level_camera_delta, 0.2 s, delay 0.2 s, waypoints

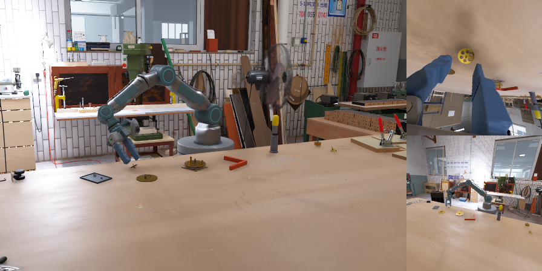R -303 486 1716, 60 75 -28, 54 -12 83, 46. Base. Camera 534, 0 22 98, 100 -1 0

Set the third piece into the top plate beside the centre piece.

R504512498500499500500 B500501500
